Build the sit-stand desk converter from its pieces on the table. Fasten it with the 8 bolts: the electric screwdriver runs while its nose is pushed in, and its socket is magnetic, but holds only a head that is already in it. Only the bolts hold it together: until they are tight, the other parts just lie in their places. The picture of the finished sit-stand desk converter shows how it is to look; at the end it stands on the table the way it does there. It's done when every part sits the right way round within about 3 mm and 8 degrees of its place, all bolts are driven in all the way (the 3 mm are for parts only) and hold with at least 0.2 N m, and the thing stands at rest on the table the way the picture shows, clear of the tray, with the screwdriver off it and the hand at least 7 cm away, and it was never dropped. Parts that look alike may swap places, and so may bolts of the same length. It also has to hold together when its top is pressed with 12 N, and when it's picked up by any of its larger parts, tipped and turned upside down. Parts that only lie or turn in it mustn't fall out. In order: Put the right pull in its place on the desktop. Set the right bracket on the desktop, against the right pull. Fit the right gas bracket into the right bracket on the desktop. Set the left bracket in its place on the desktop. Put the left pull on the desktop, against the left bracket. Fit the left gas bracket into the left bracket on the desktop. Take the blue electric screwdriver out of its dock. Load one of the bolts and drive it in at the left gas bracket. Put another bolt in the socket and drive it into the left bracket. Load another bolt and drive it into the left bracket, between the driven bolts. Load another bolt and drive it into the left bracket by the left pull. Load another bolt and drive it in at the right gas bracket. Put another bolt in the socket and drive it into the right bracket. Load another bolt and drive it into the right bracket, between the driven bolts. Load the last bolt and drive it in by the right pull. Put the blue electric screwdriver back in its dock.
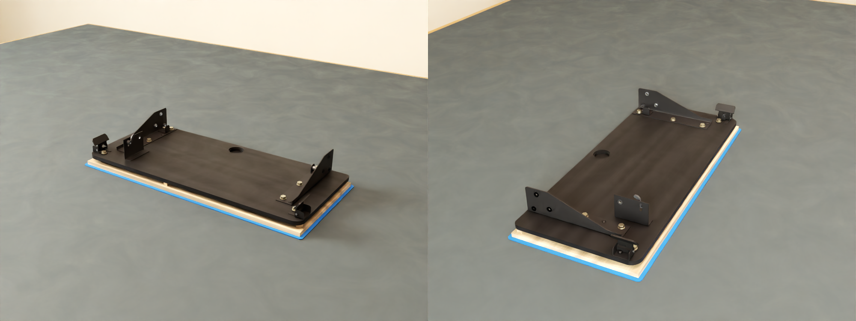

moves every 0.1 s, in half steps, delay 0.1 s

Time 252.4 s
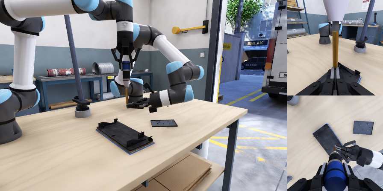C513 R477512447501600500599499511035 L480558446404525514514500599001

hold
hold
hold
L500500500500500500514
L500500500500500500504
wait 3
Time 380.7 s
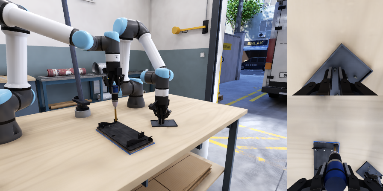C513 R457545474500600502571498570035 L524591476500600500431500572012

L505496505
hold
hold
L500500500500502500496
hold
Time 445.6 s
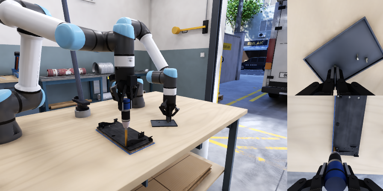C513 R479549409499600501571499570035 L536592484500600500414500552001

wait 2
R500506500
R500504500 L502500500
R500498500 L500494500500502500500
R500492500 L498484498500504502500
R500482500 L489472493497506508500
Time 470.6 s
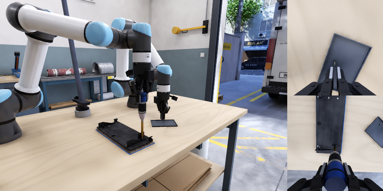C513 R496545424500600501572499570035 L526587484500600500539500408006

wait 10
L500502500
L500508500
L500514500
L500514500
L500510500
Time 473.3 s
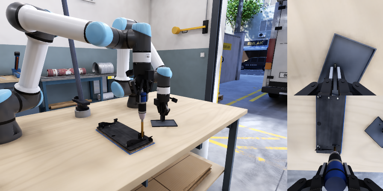C513 R496545424500600501572499570035 L526591485500600500539500408006

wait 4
R500500500
R500502500
R500504500
hold
R500502500
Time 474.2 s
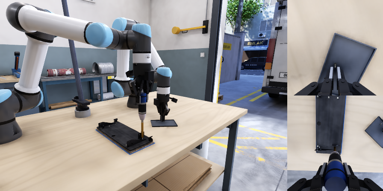C513 R496546424500600501572499570035 L526591485500600500539500408006

R500502500
R500504500
R500502500
R500502500
hold
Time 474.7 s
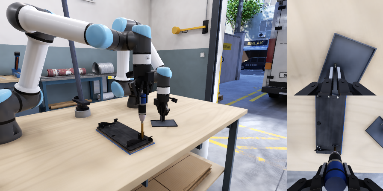C513 R496547424500600501572499570035 L526591485500600500539500408006

hold
hold
hold
hold
hold
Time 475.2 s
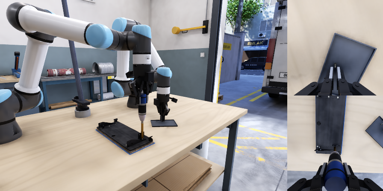C513 R496547424500600501572499570035 L526591485500600500539500408006

hold
hold
R500500500
hold
hold
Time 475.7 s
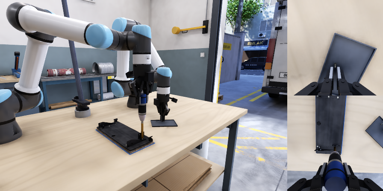C513 R496547424500600501572499570035 L526591485500600500539500408006

hold
hold
hold
R500502500
hold
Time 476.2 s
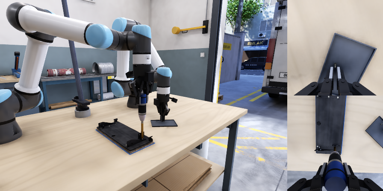C513 R496547424500600501572499570035 L526591485500600500539500408006

R500500500
hold
hold
hold
hold
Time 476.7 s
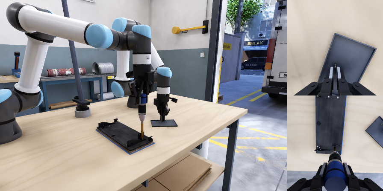C513 R496547424500600501572499570035 L526591485500600500539500408006

hold
hold
hold
R500502500
R500504500
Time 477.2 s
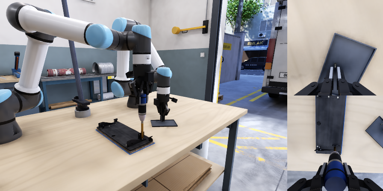C513 R496547424500600501572499570035 L526591485500600500539500408006

R500506500
R500506500
R500506500
R500506500
R500508500
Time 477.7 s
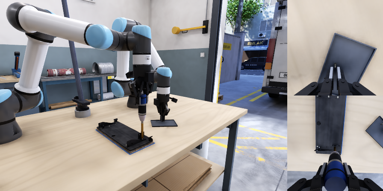C513 R496547424500600501572499570035 L526591485500600500539500408006

hold
hold
hold
hold
R500506500
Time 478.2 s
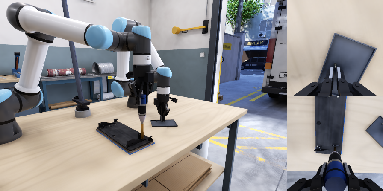C513 R496547424500600501572499570035 L526591485500600500539500408006

hold
hold
hold
R500506500
L500502500
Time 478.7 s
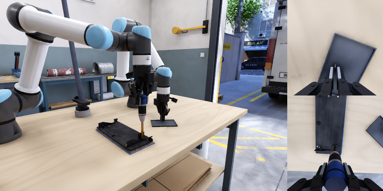C513 R496548424500600501572499570035 L526591485500600500539500408006

R500508500
hold
L500502500
hold
R500508502
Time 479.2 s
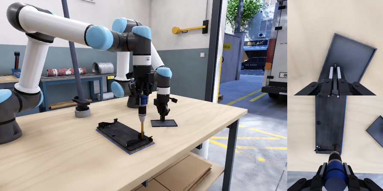C513 R496548424500600501572499570035 L526591485500600500539500408006

L500502500
hold
hold
R500508500
L500502500
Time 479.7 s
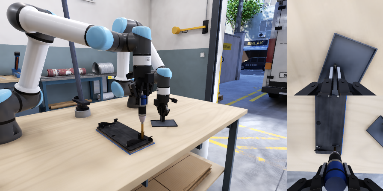C513 R496548424500600501572499570035 L526591485500600500539500408006

hold
L500502500
R498508500
L500502500
hold
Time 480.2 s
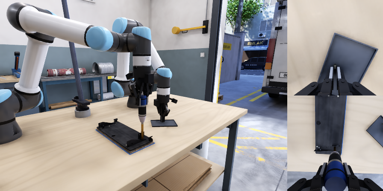C513 R496548424500600501571499570035 L526592485500600500539500408006

L500502500
R500508502
hold
L500502500
R500508500
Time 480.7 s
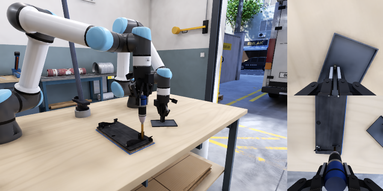C513 R496549424500600501571499570035 L526592485500600500539500408006

hold
hold
hold
L500502500
hold
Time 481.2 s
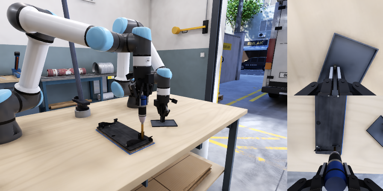C513 R496549424500600501571499570035 L526592485500600500539500408006

hold
hold
L500504500
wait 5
L500502500500500500495
hold
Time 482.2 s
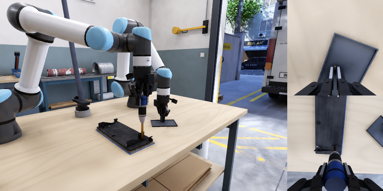C513 R496549424500600501572499570035 L526592485500600500539500408006

hold
hold
hold
hold
hold
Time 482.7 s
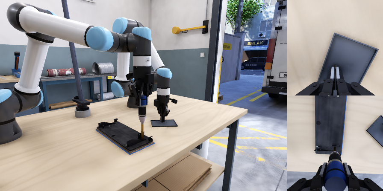C513 R496549424500600501572499570035 L527592485500600500539500408001

hold
hold
hold
hold
hold
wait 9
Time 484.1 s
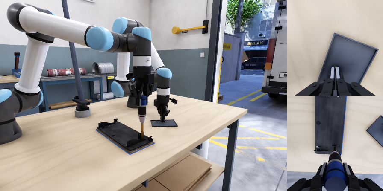C513 R496549424500600501572499570035 L527592485500600500539500408001

hold
hold
hold
hold
hold
hold
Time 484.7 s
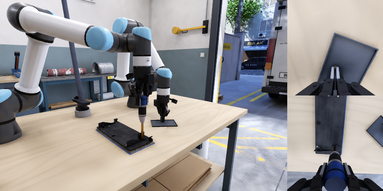C513 R496549424500600501572499570035 L527592485500600500539500408001

hold
hold
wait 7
R498506502
R498504502 L500498500
R500496502 L498490500502498500500
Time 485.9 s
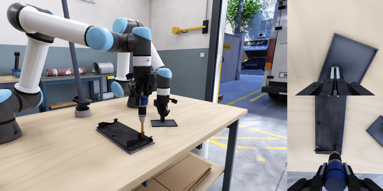C513 R496549424500600501572499570035 L527592485500600500539500408001

R500486502 L498482498504496500500
R498472502502498500500 L495474493510488501500
R496452504502496500500 L487470488516480502500
R493440507500492500500 L478470483524470503500
R488434517500486500500 L472472479532462506500
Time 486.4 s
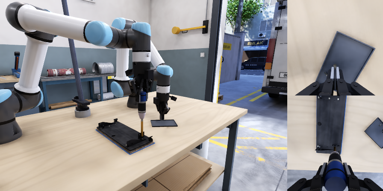C513 R495543424500600502571499571035 L525587483499600507547506412001

R483426526500476500500 L467474476538456506500
R478422536500468500500 L463476471541452507500
R474414545500462500500 L461476469541448507500
R472412553500458500500 L461476471541448507500
R472414551500458500500 L461476471541448509500
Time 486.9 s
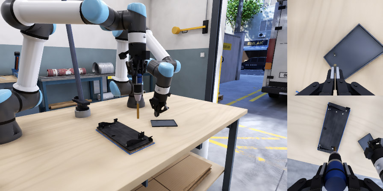C513 R490523432500600501551499586035 L516580476486592536577533446001

R472420547500460500500 L461478469543448509500
R475434539500466500500 L459478469543448509500
R480454532500472502500 L459478471541448509500
R485474522502480502500 L461478471541448509500
R492488513502488500500 L461480469541448509500
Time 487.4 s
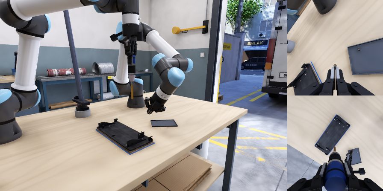C513 R483504444499600501519499598035 L505573469459573555588548503001

R495498505 L462480467541448507500
L462480463541448507500
L462480461541448509500
L464478464541446509500
L464478466541446509500
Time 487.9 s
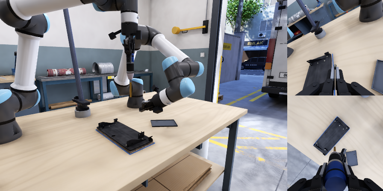C513 R482503446499600502514499599035 L494567460430549552571540559001

L460480465541446509500
L462482465539448507500
L466480466538450506500
L472482468530458506500
L477484475524466505500
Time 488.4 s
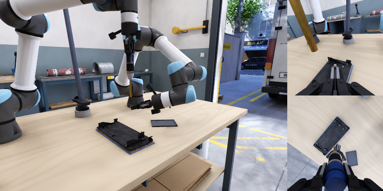C513 R482503446499600502514498599035 L484561450408529527532512594001

L486490482516476502500
L493494491508486501500
L496498496504494500500
hold
hold
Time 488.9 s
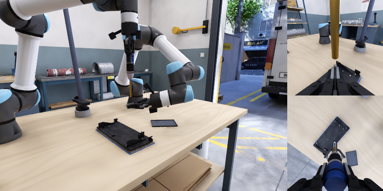C513 R482503446499600502514498599035 L480559446404524514514500599001

hold
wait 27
R498500500
R494502501
R490508501
R486516502
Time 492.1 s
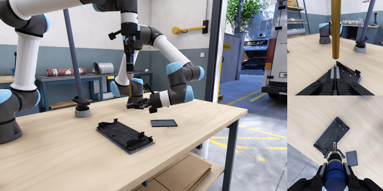C513 R481504446499600502514498599035 L480559446404524513514500599001

R484522502
R484522500
R484520498
R486516498
R492512501 L500498500
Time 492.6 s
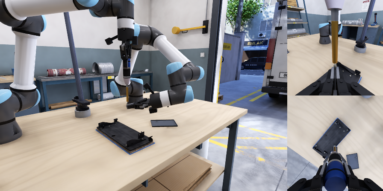C513 R477510446499600502514498599035 L480559446404524513514500599001

R498506502
R500502500
hold
hold
hold
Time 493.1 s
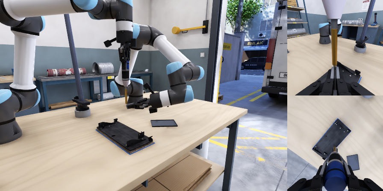C513 R476512446499600502514498599035 L480559446404525513514500599001

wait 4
R502502502
hold
R502502500500512500500
R502502500500528500500
R502502500500538500500
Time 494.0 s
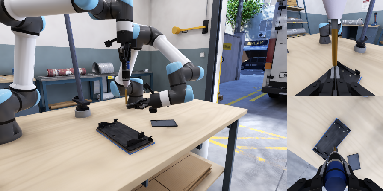C513 R476512446499600502520499598035 L480559446404525513514500599001

R502502500500540500500
R502502500500538500500
R502502498500538500500
R500500500498538500500
R500502500498538500500
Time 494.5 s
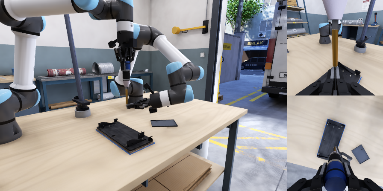C513 R477512446499600502554498584035 L480559446404525513514500599001

R498500500498538500500
R500502498500538500500
R500502500500538500500
R500502500498538500500
R498500500498538500500
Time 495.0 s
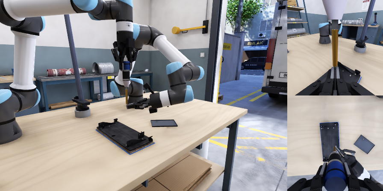C513 R477512446500600502581498559035 L480559446404525514514500599001

R500502500498538500500 L500498500500500502500
R500502500498538500500
R500502500498538500500
R498500500500538500500
R500500500500538500500
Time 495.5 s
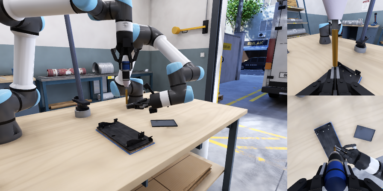C513 R477512447501600502596498526035 L480559446404524513514500599001

R500502502498538500500
R500502502498536500500
R500500500500512500500
R500498498500482500500
R500500500500478500500
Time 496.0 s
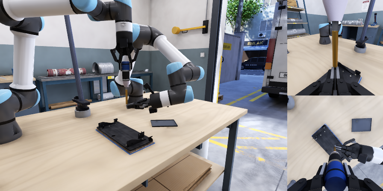C513 R477512447502600501600498503035 L480559446404524513514500599002

hold
R500498500
hold
R500500500500498500500
hold
hold
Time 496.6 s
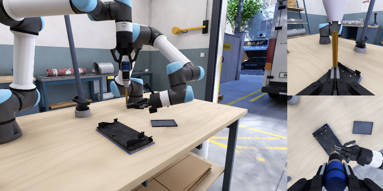C513 R477512447502600501599498511035 L480559446404524513514500599001

L500500500500500500514
L500500500500500500504
hold
hold
R500494500
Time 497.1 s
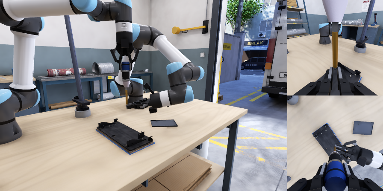C513 R477513447502600501599498512035 L480559446404524513514500599011

R500490500
R500482500 L502500500
R500476502 L504498500
R498474500 L512496499
R500480498 L520494498
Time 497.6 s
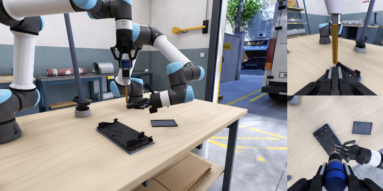C513 R476509447502600501599498512035 L480559446404524513514500599010

R500488498 L520494498
L514496498
L508498499
hold
hold
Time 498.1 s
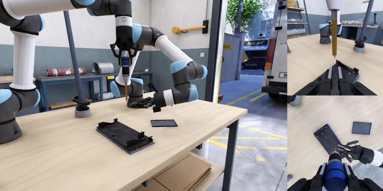C513 R476507447502600501599498512035 L485558446404524513514500599010

hold
hold
hold
hold
hold
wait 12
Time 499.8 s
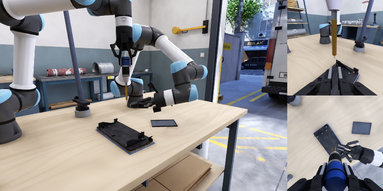C513 R476507447502600501599498512035 L485558446404524513514500599010

hold
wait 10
L500500500500500500505
R500500498
R500502496500498500500 L502500500500498498500
R505508489500494500500 L505504505505494495500
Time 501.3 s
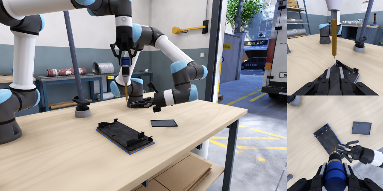C513 R476507447502600501599498512035 L485558446404524513514500599014

R509516479500488500500 L511506513507488489497
R514528465500480502500 L518512522512480483500
R518538454500472500500 L525514529519472476500
R523552442500464500500 L528520536524466471500
R526558435500460500500 L531524542524462465500
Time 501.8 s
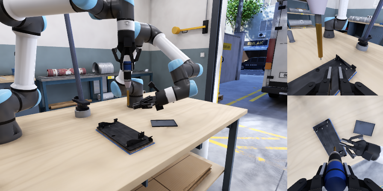C513 R479513439501600501596499527035 L489560450406535502499489599012

R526560433500458500500 L535526544527460461500
R528558435498458500500 L537526549529456459500
R527556443498464498500 L539526549529456457500
R522558448500470500500 L541528549529456457500
R517552462500478500500 L539528549529456459500
